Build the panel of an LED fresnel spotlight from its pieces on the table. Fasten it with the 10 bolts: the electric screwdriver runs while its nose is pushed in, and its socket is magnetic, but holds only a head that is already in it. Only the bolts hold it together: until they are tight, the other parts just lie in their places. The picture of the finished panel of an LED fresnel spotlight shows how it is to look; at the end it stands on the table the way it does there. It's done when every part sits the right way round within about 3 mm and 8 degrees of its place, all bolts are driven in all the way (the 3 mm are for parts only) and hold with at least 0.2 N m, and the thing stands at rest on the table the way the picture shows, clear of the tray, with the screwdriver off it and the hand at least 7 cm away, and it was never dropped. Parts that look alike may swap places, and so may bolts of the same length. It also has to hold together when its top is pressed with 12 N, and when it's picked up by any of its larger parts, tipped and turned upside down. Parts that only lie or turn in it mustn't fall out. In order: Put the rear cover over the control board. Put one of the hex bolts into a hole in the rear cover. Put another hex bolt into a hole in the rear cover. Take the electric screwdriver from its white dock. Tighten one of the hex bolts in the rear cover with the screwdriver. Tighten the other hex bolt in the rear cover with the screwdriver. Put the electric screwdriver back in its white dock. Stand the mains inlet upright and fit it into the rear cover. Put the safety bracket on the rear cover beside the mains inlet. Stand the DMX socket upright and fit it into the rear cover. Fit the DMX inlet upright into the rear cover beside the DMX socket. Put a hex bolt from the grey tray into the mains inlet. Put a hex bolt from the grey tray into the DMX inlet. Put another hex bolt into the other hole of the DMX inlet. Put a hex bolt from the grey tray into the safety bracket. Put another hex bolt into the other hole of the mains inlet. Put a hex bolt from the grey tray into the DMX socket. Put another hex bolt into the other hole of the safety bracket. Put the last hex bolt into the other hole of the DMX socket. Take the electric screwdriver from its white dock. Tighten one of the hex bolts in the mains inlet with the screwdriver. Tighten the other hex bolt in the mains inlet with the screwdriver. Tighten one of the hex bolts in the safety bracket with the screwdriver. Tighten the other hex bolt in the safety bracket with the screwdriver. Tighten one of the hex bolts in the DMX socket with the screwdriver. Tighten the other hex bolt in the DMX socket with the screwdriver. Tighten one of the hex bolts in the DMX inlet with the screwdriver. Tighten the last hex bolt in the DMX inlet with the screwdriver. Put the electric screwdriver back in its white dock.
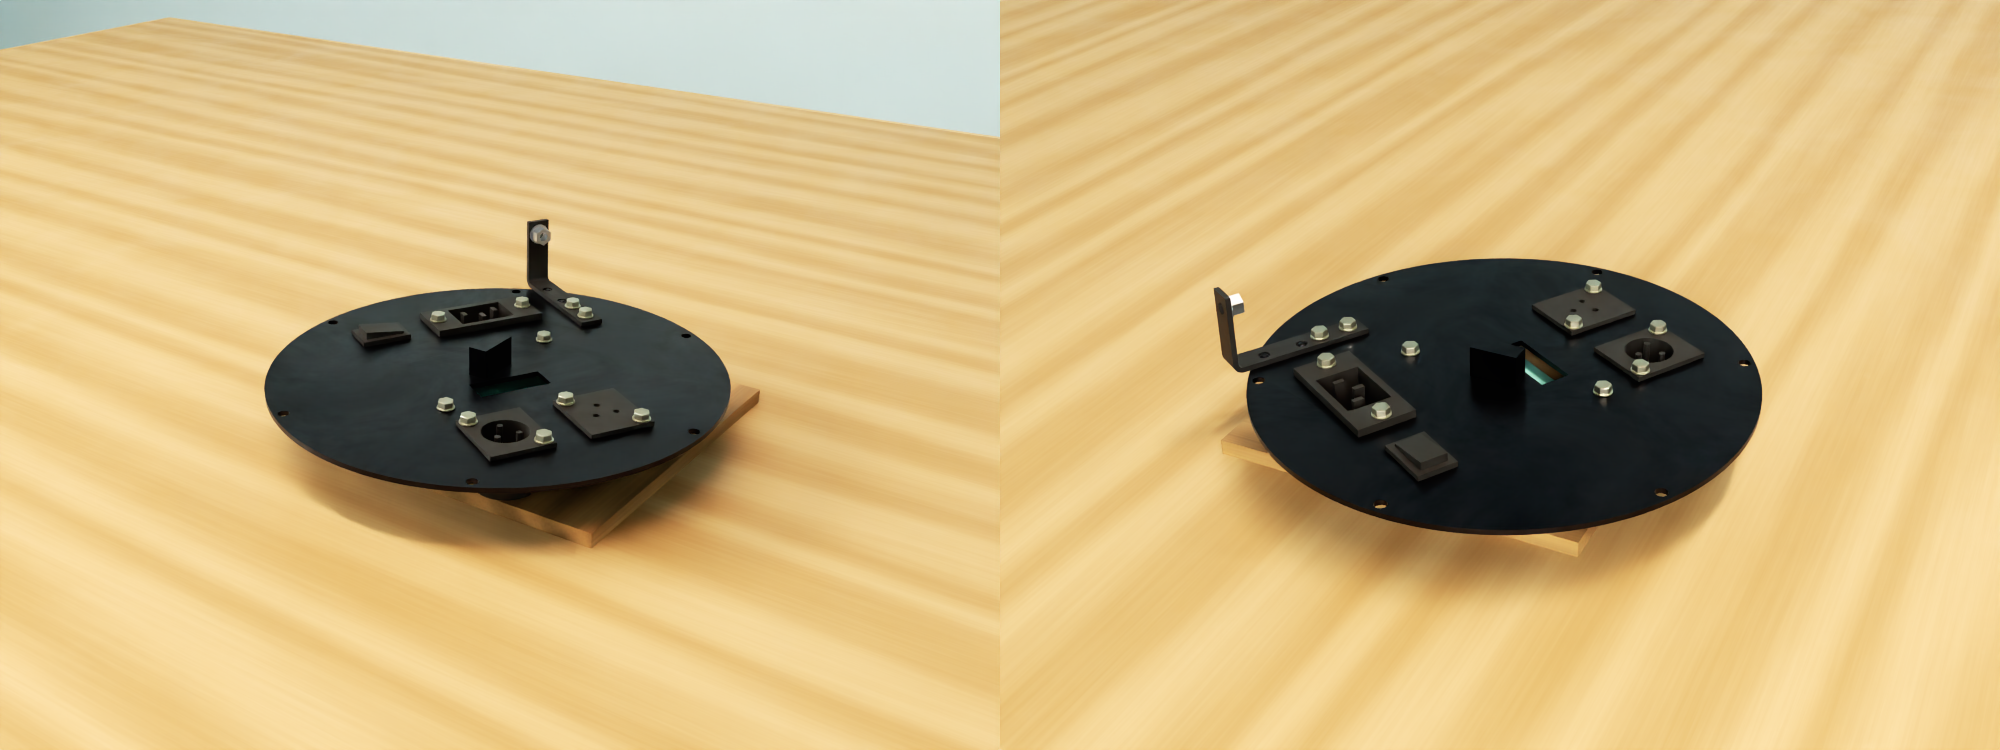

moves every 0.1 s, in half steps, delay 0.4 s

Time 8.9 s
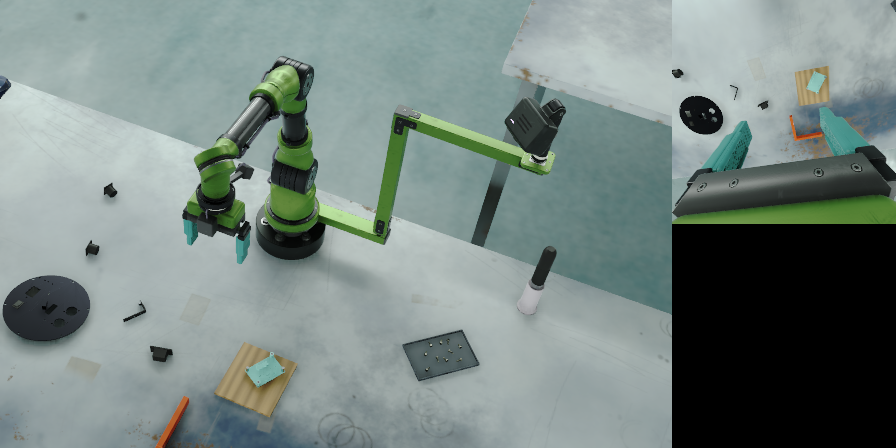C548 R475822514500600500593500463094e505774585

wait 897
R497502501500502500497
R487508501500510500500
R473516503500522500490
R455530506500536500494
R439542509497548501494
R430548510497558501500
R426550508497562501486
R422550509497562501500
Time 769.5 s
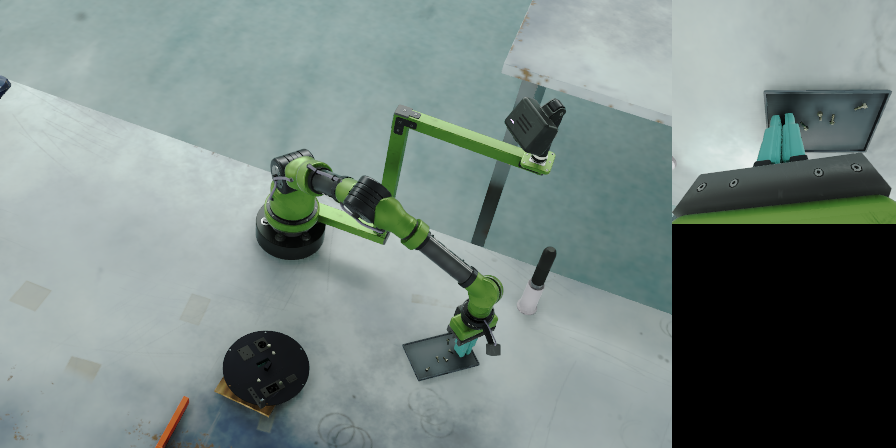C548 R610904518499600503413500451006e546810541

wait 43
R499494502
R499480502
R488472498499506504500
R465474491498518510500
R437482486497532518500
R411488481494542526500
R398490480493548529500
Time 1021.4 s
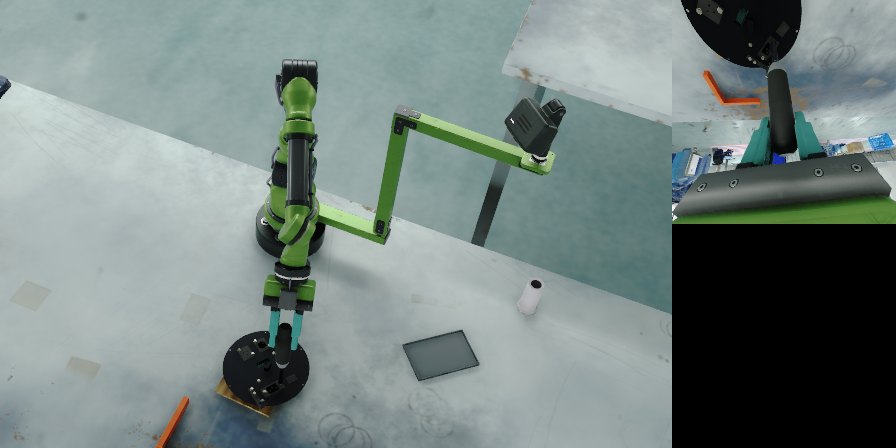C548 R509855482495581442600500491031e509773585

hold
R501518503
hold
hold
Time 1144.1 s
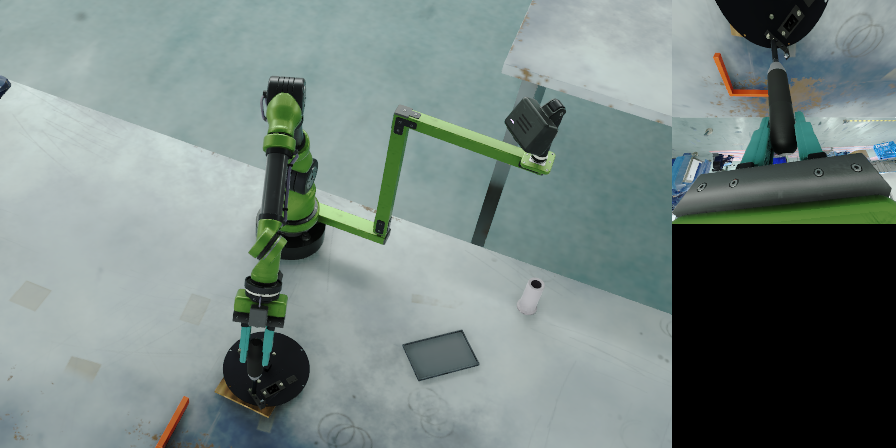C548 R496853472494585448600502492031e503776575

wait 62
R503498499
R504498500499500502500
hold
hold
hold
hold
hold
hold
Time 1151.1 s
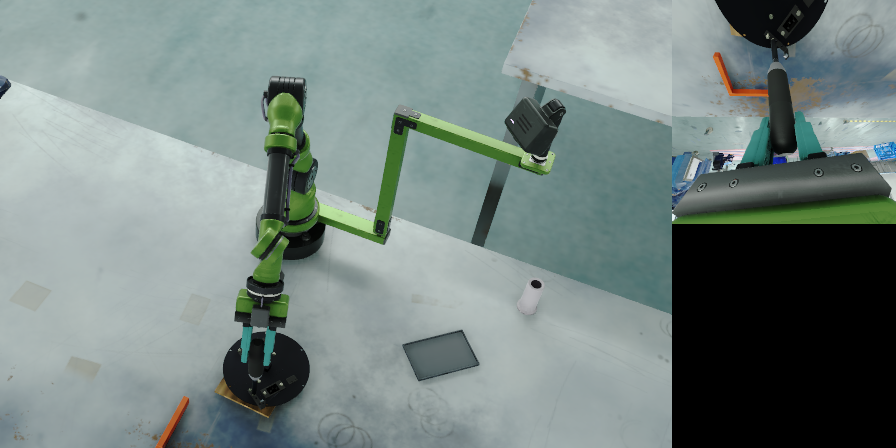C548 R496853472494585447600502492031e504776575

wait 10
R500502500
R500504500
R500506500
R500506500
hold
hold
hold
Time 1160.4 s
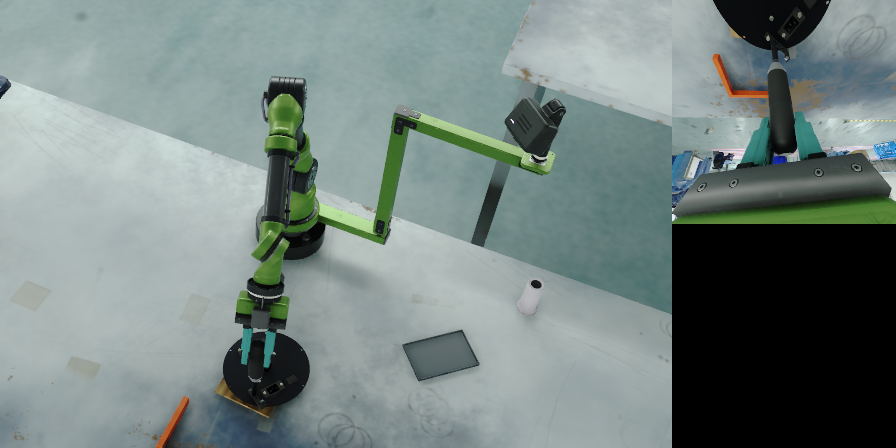C548 R496855473493584447600503492031e504776575

R496510511497500497500
R498510510497500497500
R498510510496500499500
hold
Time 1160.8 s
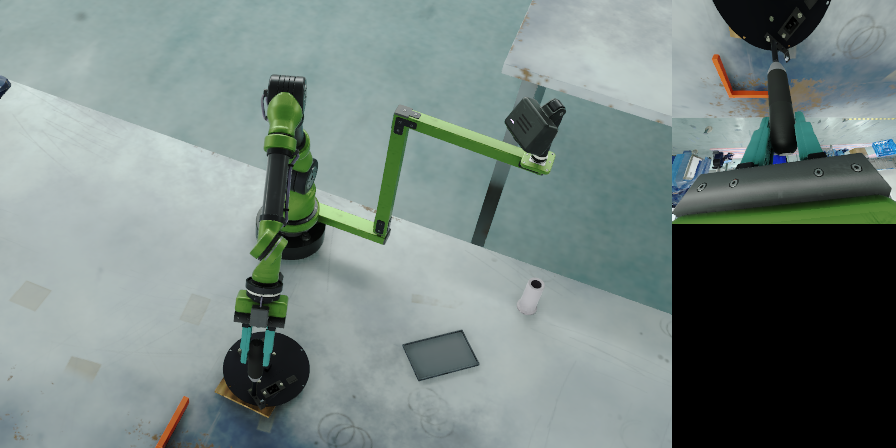C548 R496855473494583445600502492031e504776575

R500512504
hold
hold
hold
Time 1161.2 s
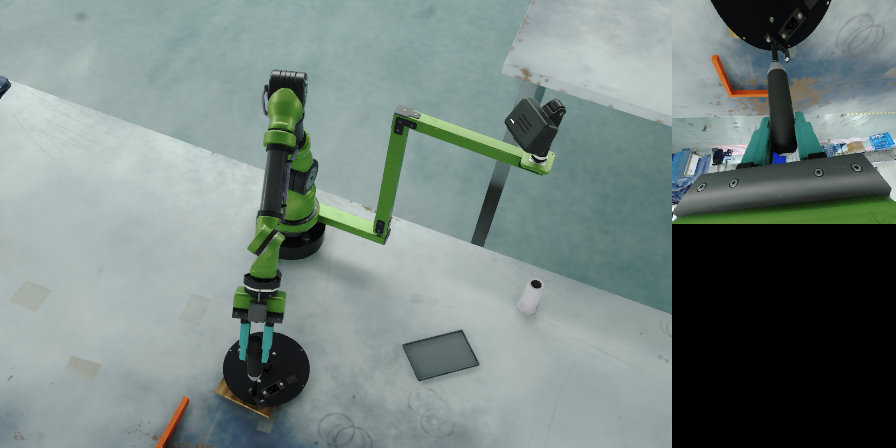C548 R495855475495581442600500492031e504775578

hold
hold
hold
hold
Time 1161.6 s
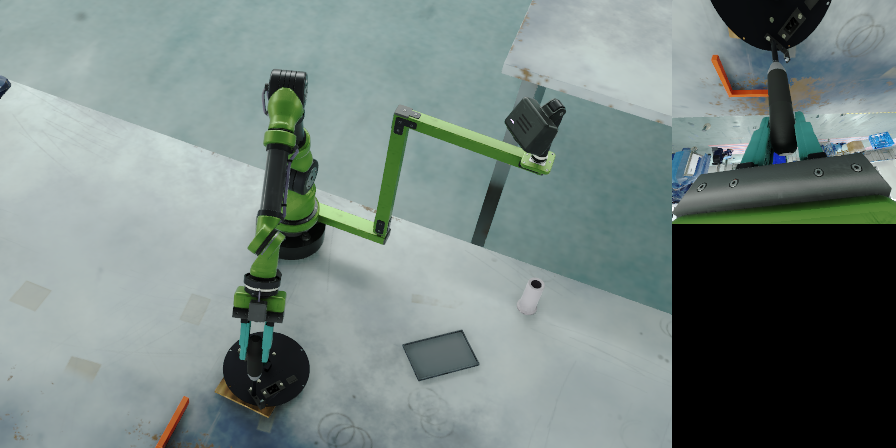C548 R496855475495581442600500492031e504775578

hold
hold
hold
hold
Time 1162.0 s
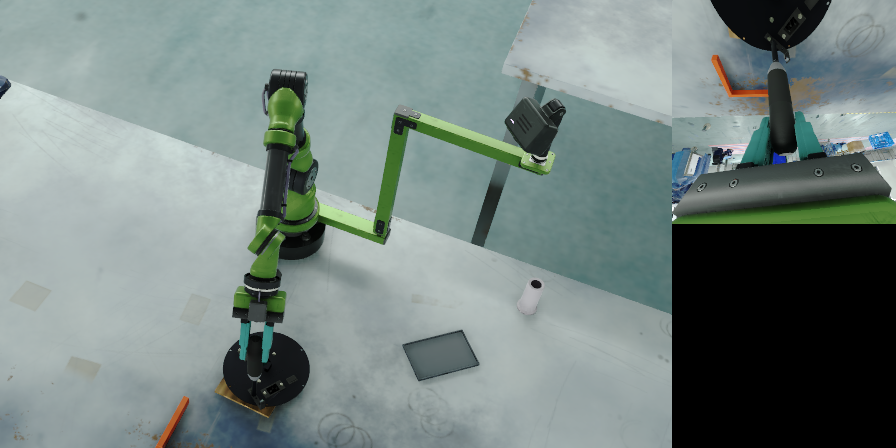C548 R496855475495581442600500492031e504775578

hold
R499512502
hold
hold
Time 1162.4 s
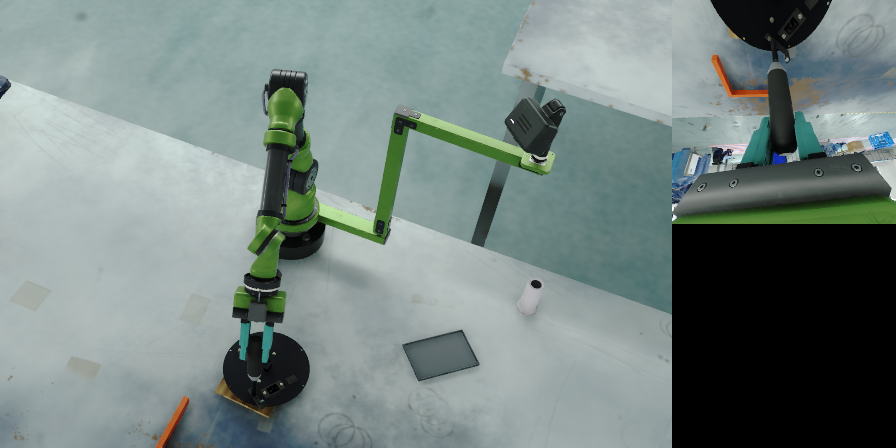C548 R496855475495581442600500492031e504775578

hold
R501512503
hold
hold
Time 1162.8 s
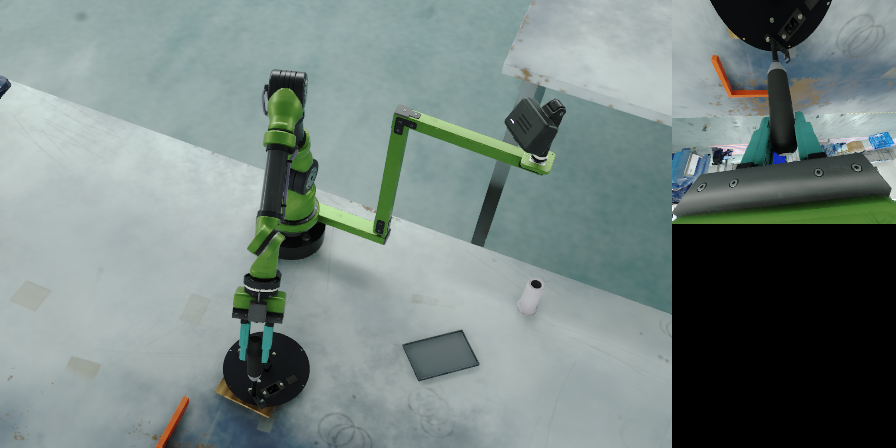C548 R495856475495581442600500492031e504775578

R499512502
hold
R499512504
hold
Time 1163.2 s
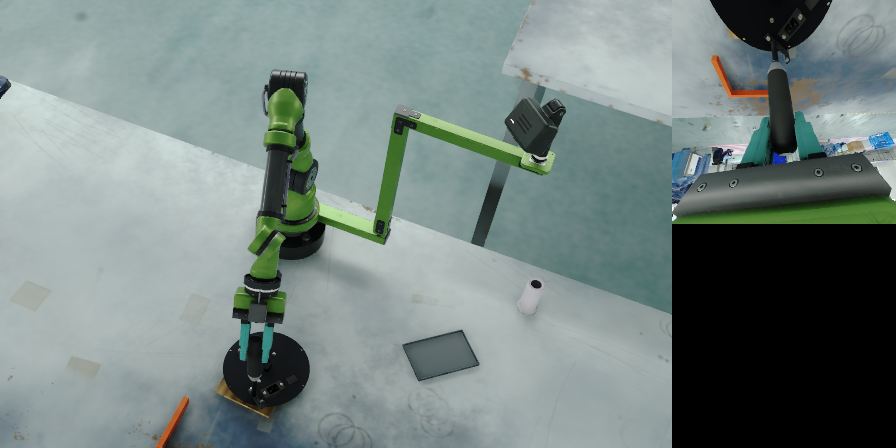C548 R496856475495581442600500492031e504775578

hold
R499512504
hold
hold
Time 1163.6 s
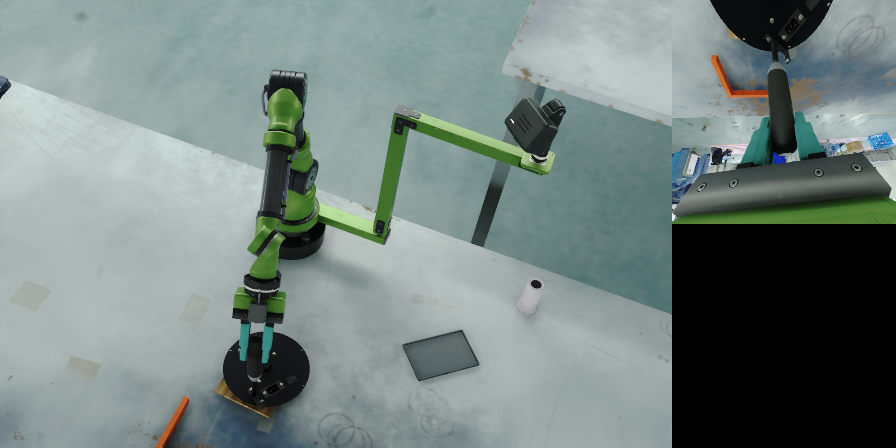C548 R496856475496581442600500493031e504775578

hold
hold
hold
hold
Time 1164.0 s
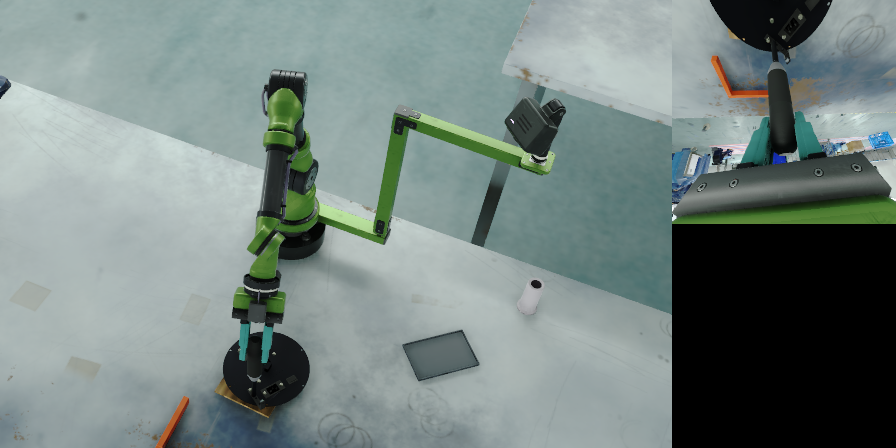C548 R495856475496581442600500492031e504775578

hold
hold
hold
hold
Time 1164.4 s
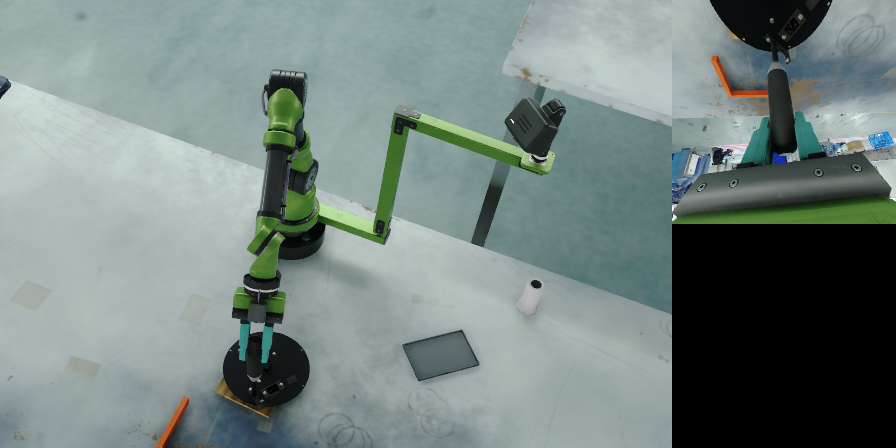C548 R495856475496581442600500492031e504775578

hold
hold
hold
hold
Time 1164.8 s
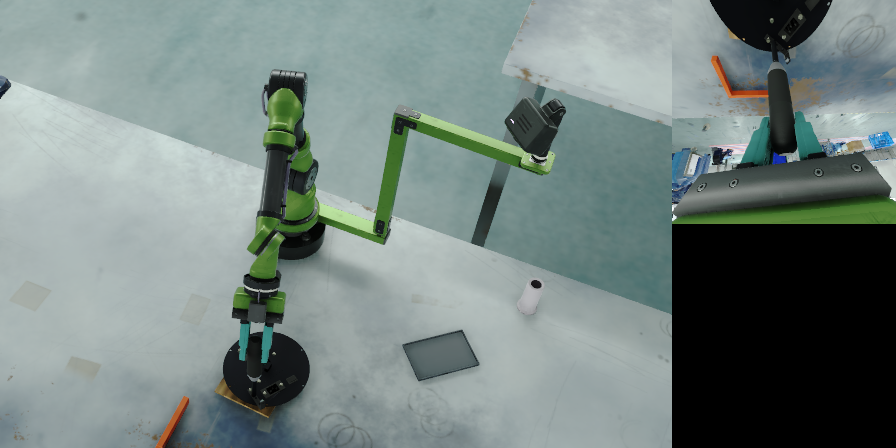C548 R495856475496581442600500492031e504775578

hold
hold
hold
hold
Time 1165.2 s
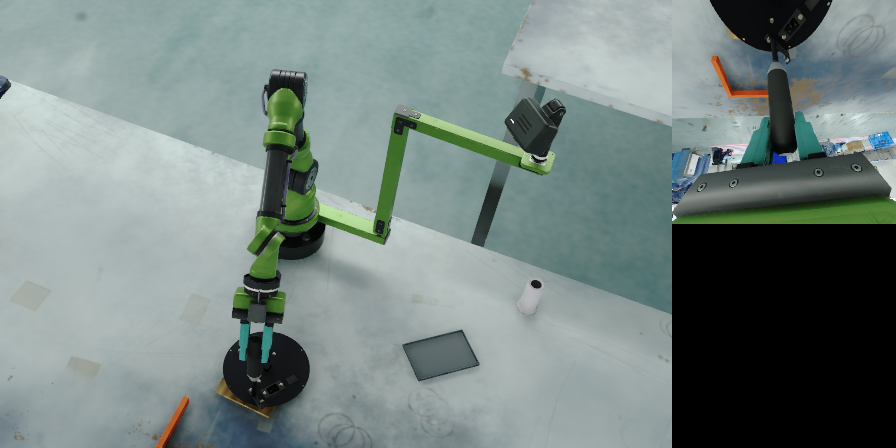C548 R495856475496581442600500492031e504775578

hold
hold
hold
hold
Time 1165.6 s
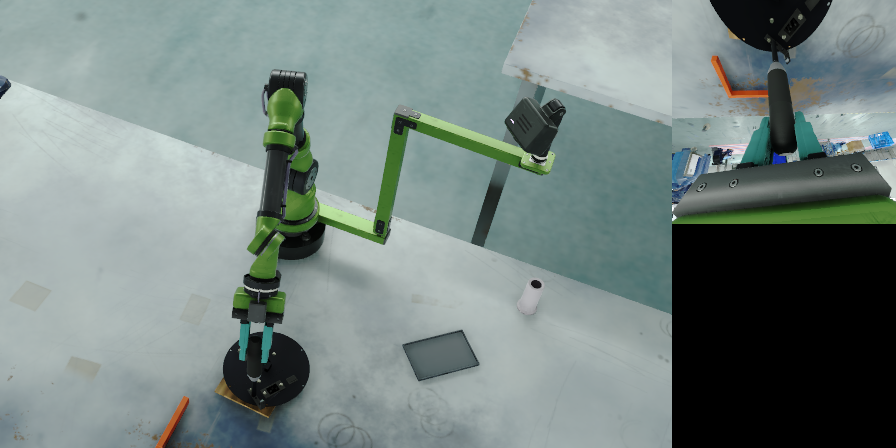C548 R495856475496581442600500492031e504775578

hold
hold
hold
hold
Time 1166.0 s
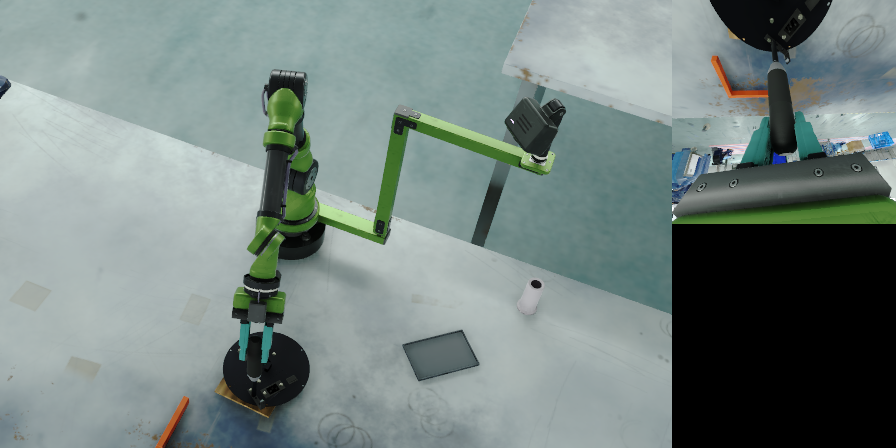C548 R495856475496581442600500492031e504775578

hold
hold
hold
hold
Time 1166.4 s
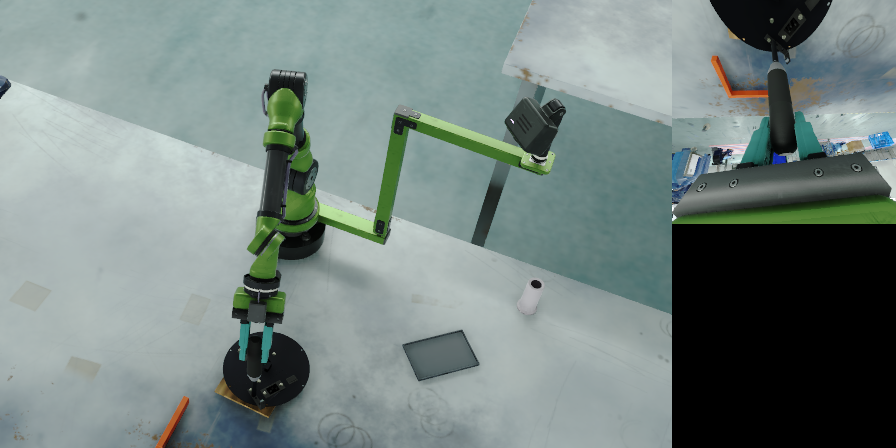C548 R495856475496581442600500492031e504775578

hold
hold
hold
hold
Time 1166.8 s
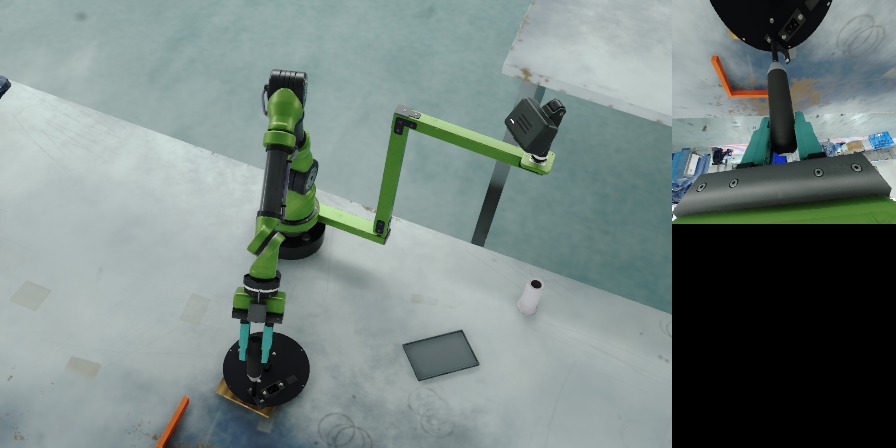C548 R495856475496581442600500492031e504775578

hold
hold
hold
hold
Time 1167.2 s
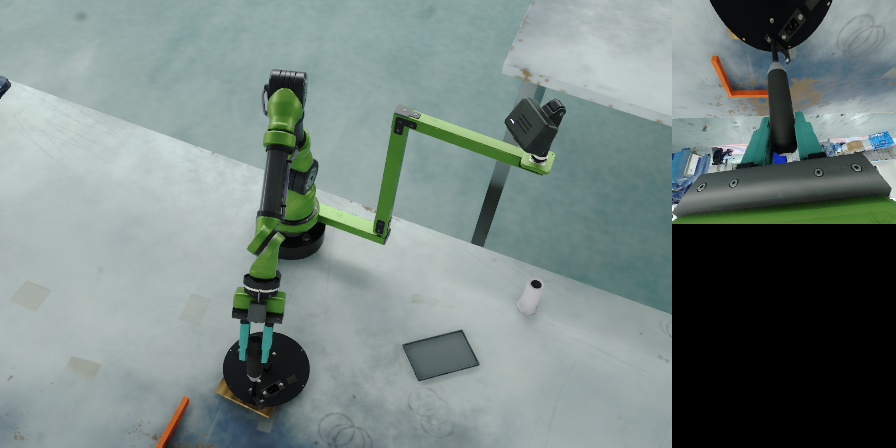C548 R495856475496581442600500492031e504775578

hold
hold
hold
hold
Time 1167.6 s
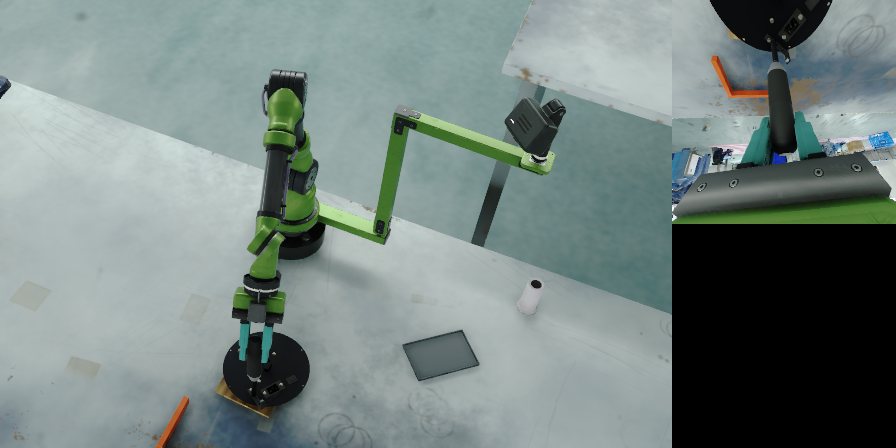C548 R495856475496581442600500492031e504775578

hold
hold
hold
hold
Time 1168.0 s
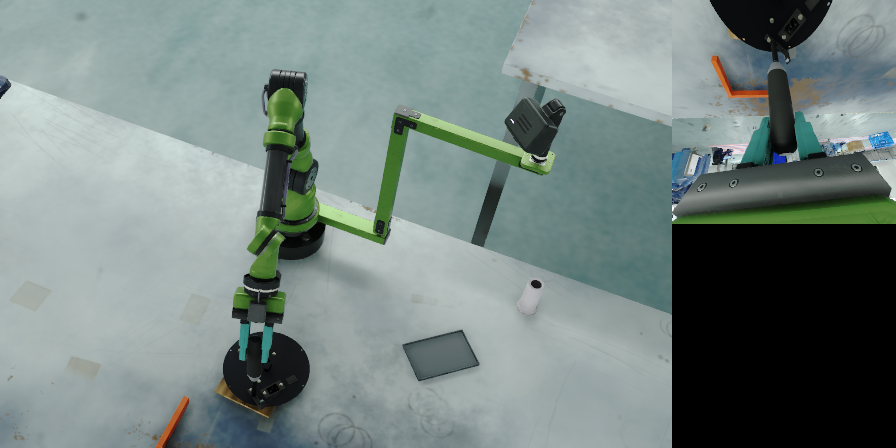C548 R495856475496581442600500492031e504775578

hold
hold
hold
hold
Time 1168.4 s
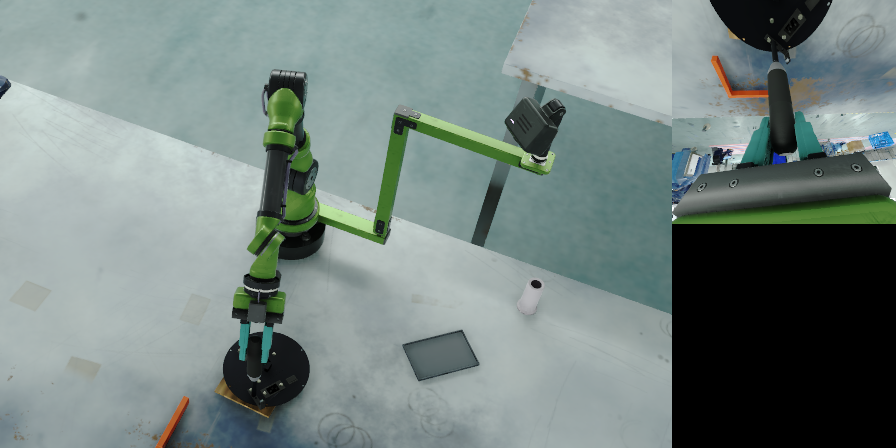C548 R495856475496581442600500492031e504775578

hold
hold
hold
R499510502
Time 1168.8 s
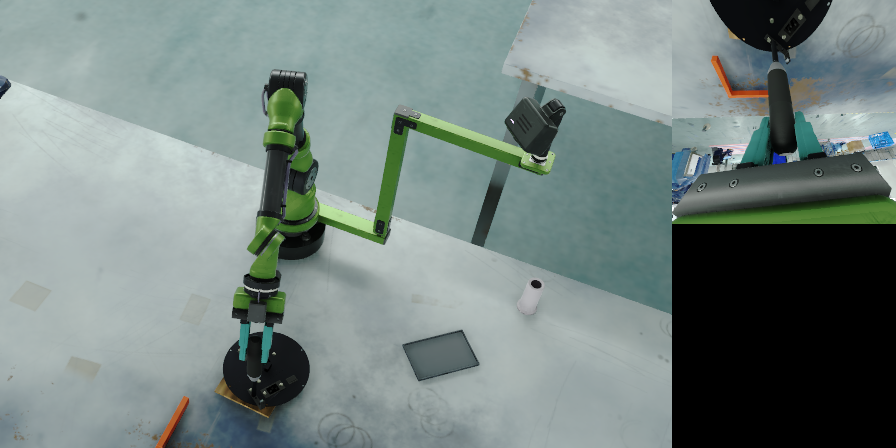C548 R495856475496581442600500492031e504775578

R501508498
R501504498
R500500500
R496498500500500496500
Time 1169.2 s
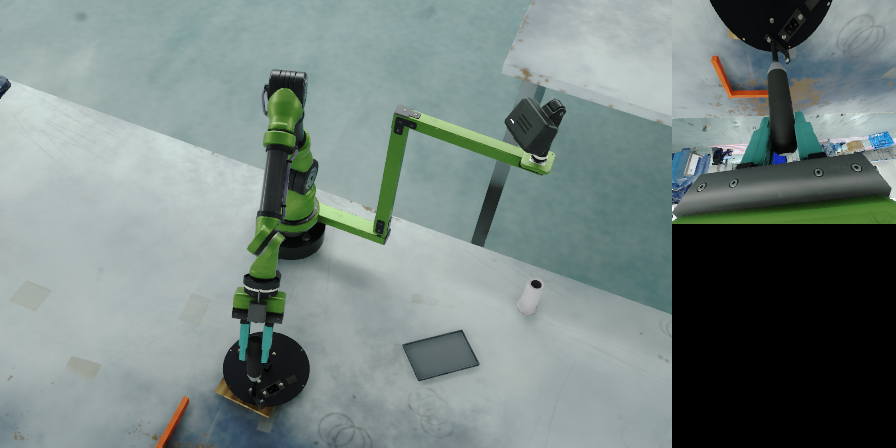C548 R495856475496581442600500492031e504775578

R491500501501500492500
R482500502501502487500
R473502503499502480500e486502497
R464504505499500474500
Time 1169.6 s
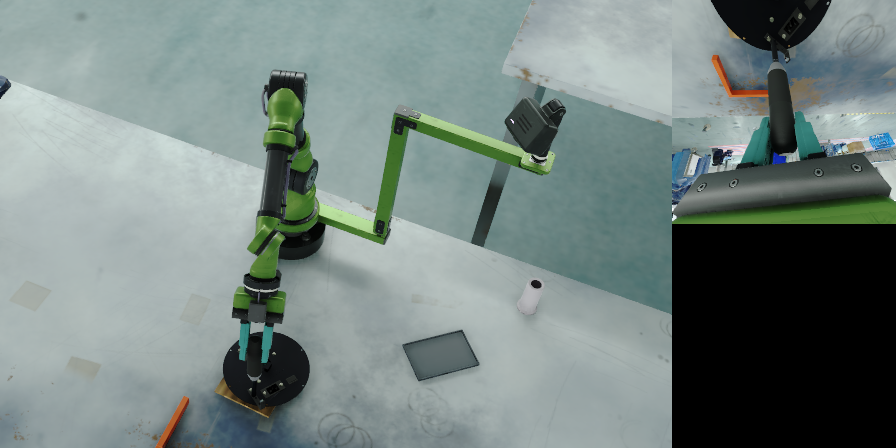C548 R495855475496582442600500492031e504775578

R457506505498500471500
R455508506499500470500
R455510504500500468500
R458510503498500471500
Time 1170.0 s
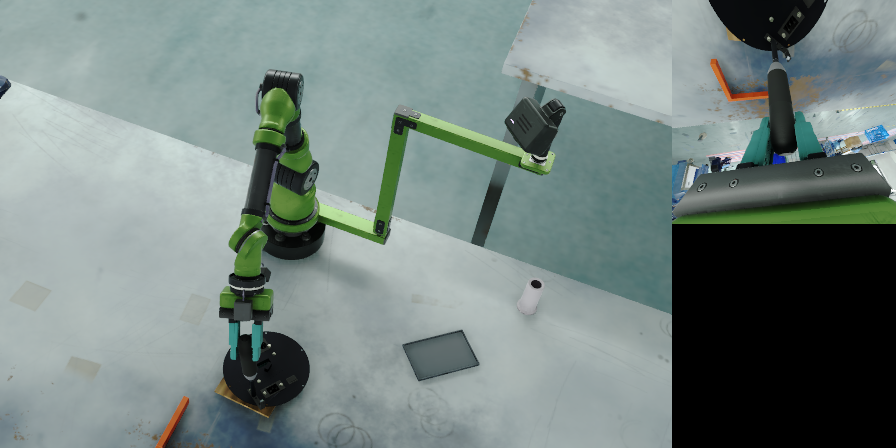C548 R490855475505581442599488492031e501775578

R464508503497500475500
R476502501498500482500
R487498499
R500488500502502501500
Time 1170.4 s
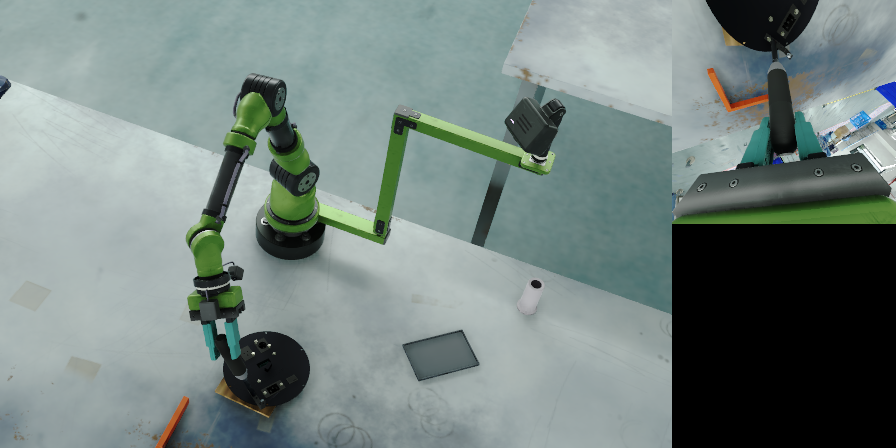C548 R482857476522577440594467492031e492778576

R511480500502502507500
R526474499502500518500
R533472502502500529500
R538474506502500533500
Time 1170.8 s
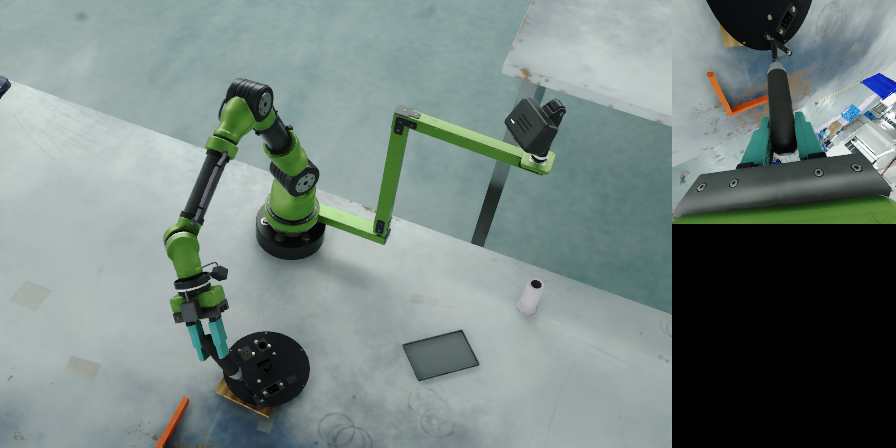C548 R477858476531573439589455493031e486780575

R535478509502500533500
R532486510503500531500
R530492511504500529500
R524498509501500524500
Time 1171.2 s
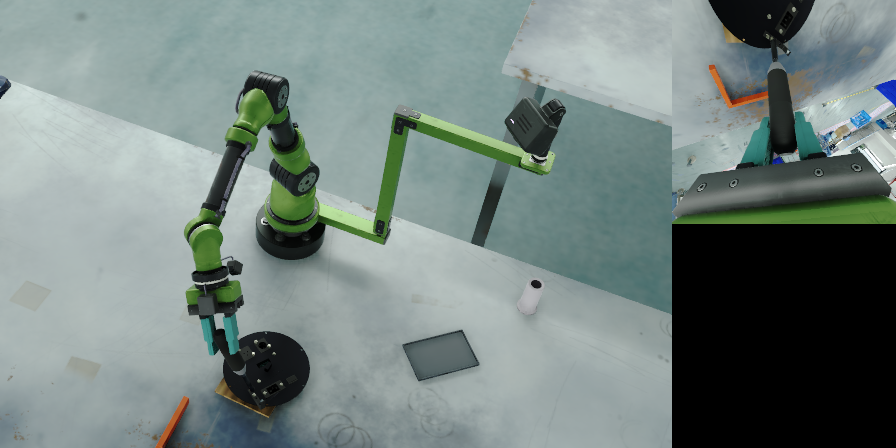C548 R481853476522577440594467492031e493777577

R516504508500500517500
R509504504501500509500
hold
R500498500
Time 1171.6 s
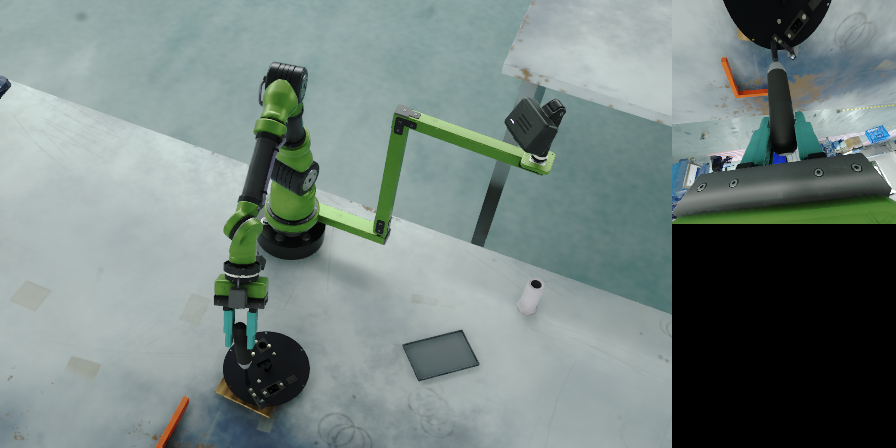C548 R489850479502581442599491491031e503774582

hold
hold
hold
hold
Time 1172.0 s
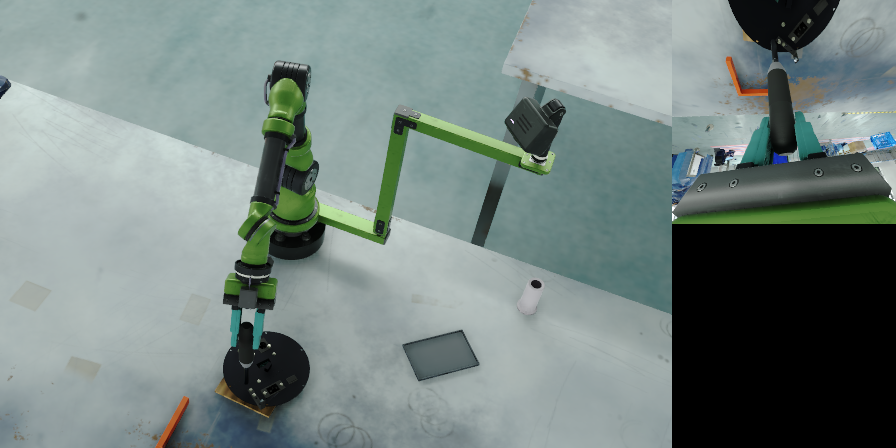C548 R491851480495582443600499491031e505774583

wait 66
R502500494
R504500489503500497500
R504502484504500495500
R504506484504500495500
R504506489503500497500
R502504494
R501502498501500498500
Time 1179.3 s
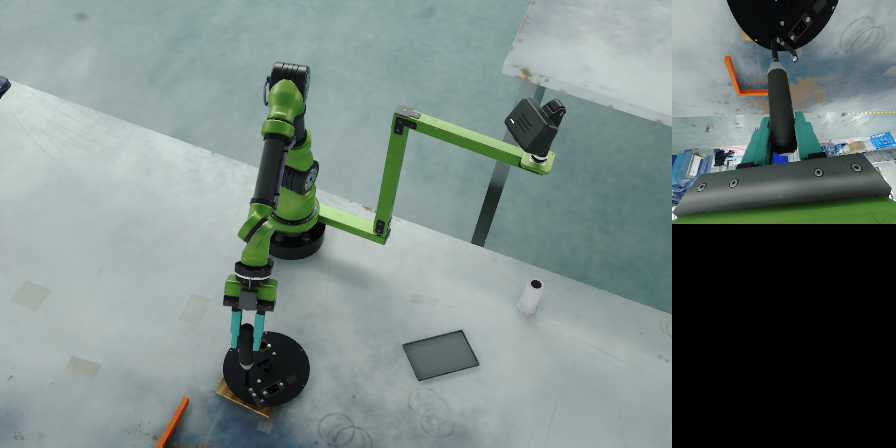C548 R491851478496582443600499491031e504774582

hold
hold
hold
hold
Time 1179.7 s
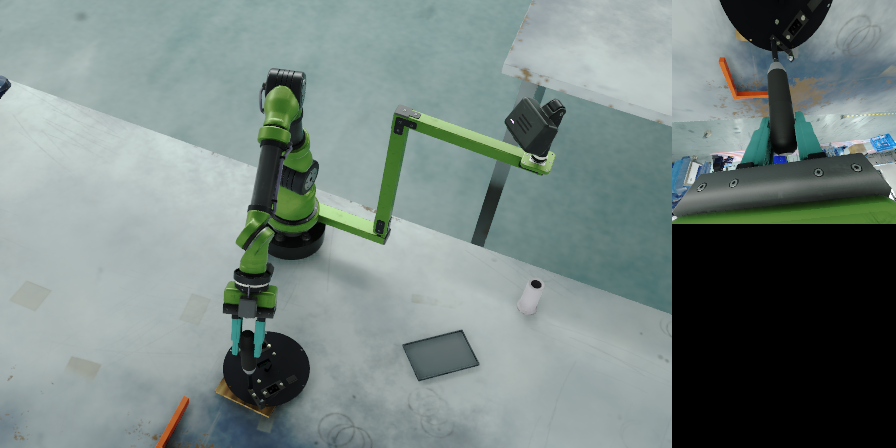C548 R492853476498584445600496491031e503775579

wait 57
R502500501499500502500
hold
R500498500
hold
hold
hold
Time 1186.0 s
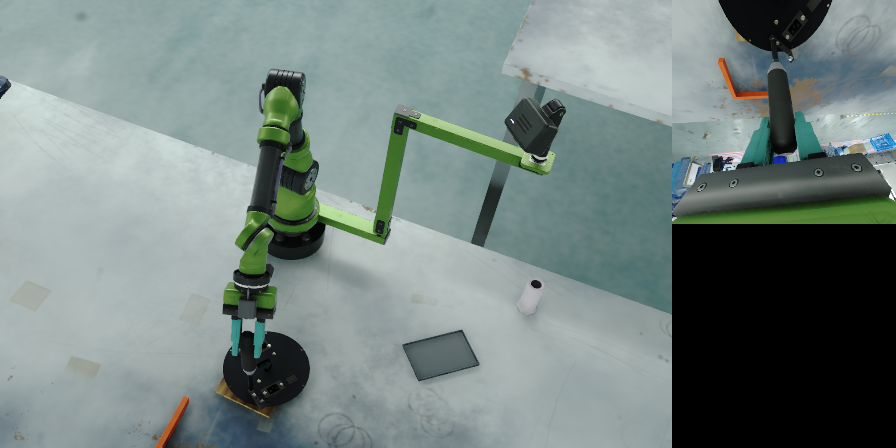C548 R492853476498584445600496491031e503775578

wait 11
R501498503
R502498505497500501500
hold
hold
R500498500
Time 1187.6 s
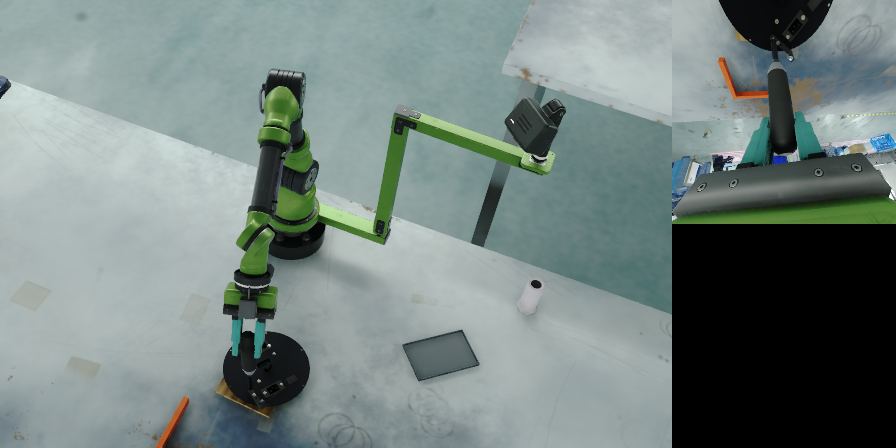C548 R492853476498584445600497491031e503775579

hold
hold
hold
hold
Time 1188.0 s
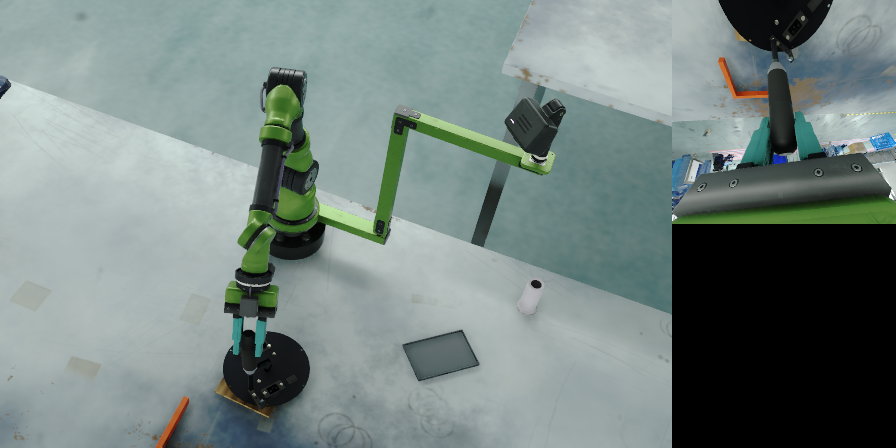C548 R492853476498583444600497491031e503775579

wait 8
R500500500
R500502500
R500504500
R500504500
R501504503
hold
hold
R500502500
hold
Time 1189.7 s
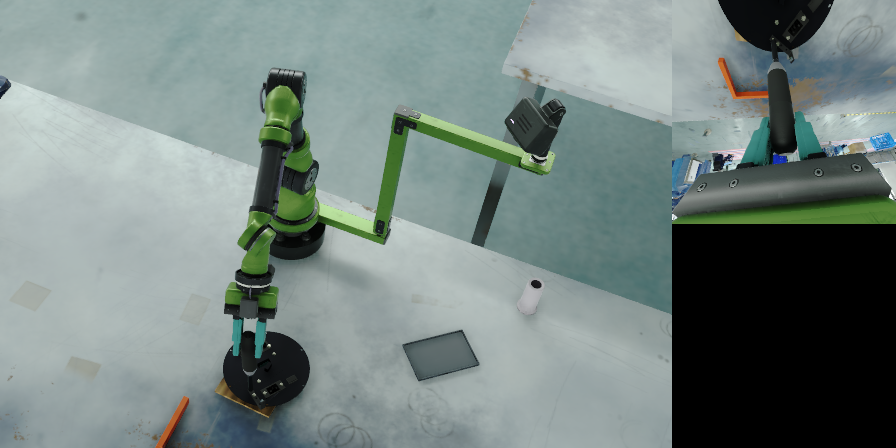C548 R492854476498583444600497491031e503775579

hold
hold
hold
hold
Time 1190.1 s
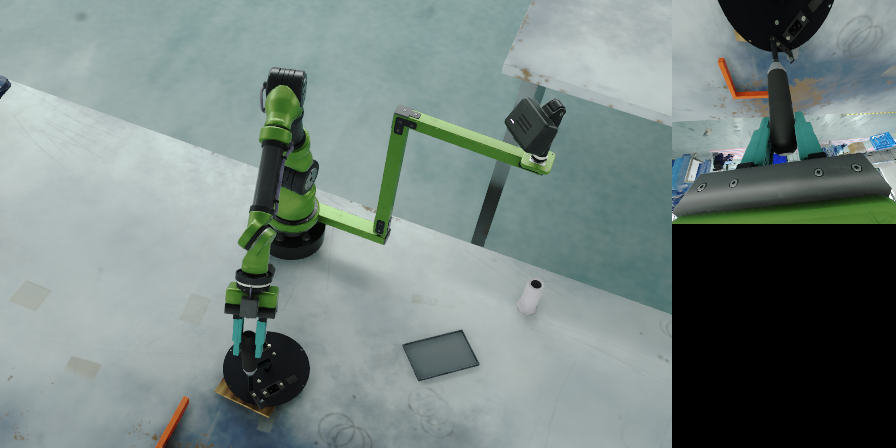C548 R492854476497583444600497491031e503775579

hold
hold
hold
hold
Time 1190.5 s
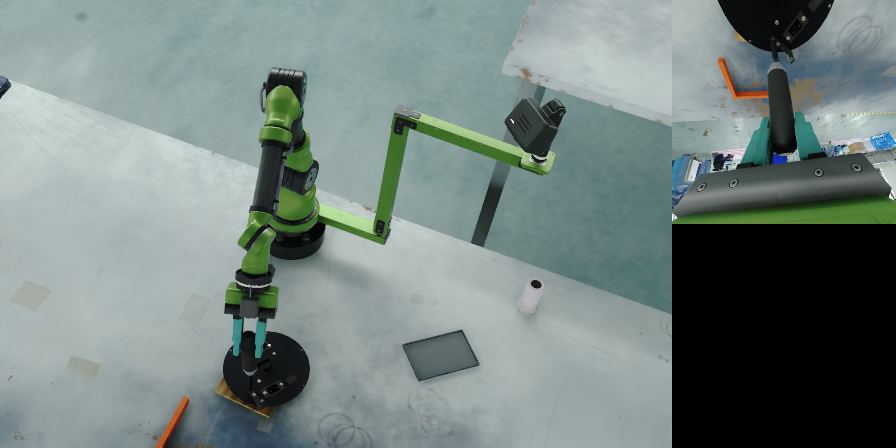C548 R492854476497583444600497491031e503775579

hold
hold
hold
hold
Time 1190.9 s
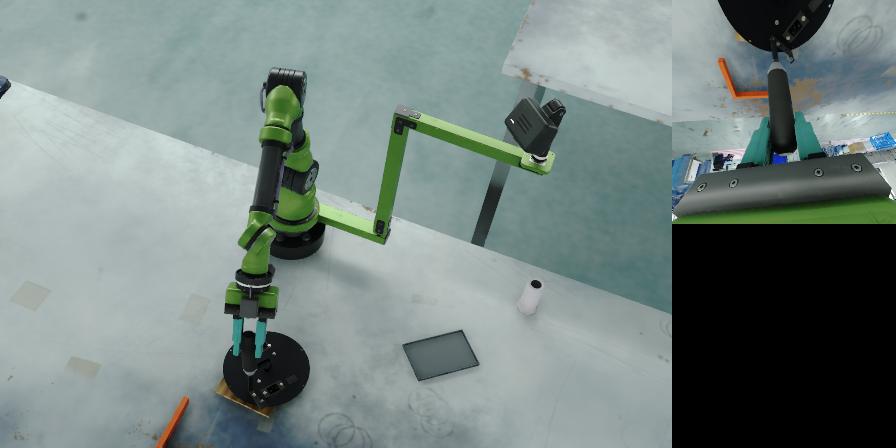C548 R492854476497583444600497491031e503775579

hold
hold
hold
hold
